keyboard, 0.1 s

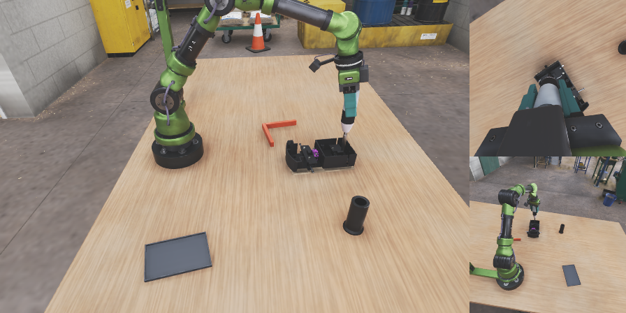R 307 394 732, 21 98 -6, -32 1 -95, 40. Camera 579, -3 60 80, 100 5 0

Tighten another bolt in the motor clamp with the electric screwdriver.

> d1 x10
